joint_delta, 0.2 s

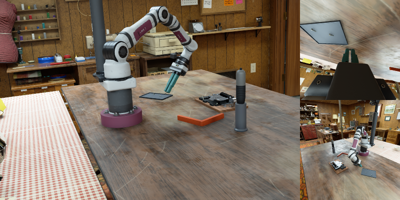R joints -30 60 73 -18 98 -28, 293 224 50, -58 -9 -81, 34 -93 -14, 6. Camera -315 -1402 450, 29 92 -25, 95 -32 -7

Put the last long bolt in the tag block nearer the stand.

R541427602545382457501
